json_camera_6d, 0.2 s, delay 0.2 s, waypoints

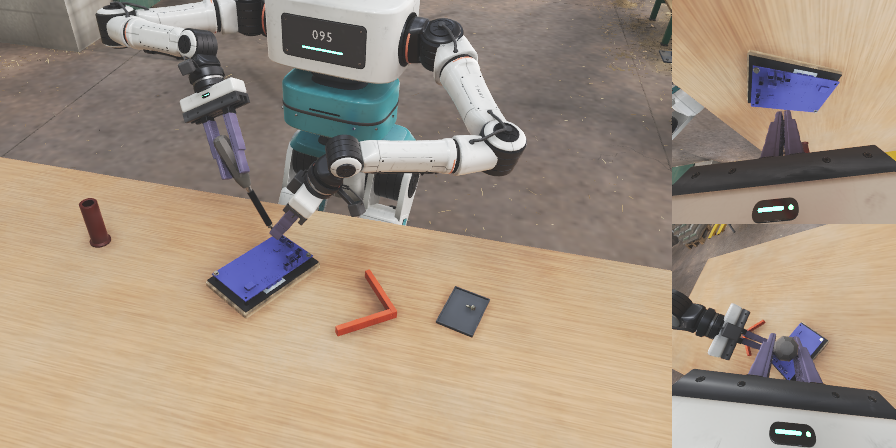R -200 -106 1126, 29 96 -2, -89 27 37, 30. L -120 14 1193, -52 52 68, -37 58 -73, 4. Base. Camera 893, 1 -77 -64
{"right": {"position": [-0.200, -0.106, 1.126], "rotation": [-0.361, 0.086, -0.929, -0.888, 0.272, 0.370], "gripper": 0.030}, "left": {"position": [-0.120, 0.014, 1.193], "rotation": [0.769, 0.630, 0.107, -0.372, 0.577, -0.728], "gripper": 0.004}, "base": [0.000, 0.000, 0.000]}

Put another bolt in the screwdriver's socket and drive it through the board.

{"right": {"position": [-0.202, -0.106, 1.128], "rotation": [-0.580, 0.134, -0.803, -0.797, 0.111, 0.594], "gripper": 0.000}, "left": {"position": [-0.120, 0.011, 1.194], "rotation": [0.765, 0.634, 0.110, -0.372, 0.575, -0.729], "gripper": 0.000}, "base": [0.000, 0.000, 0.000]}
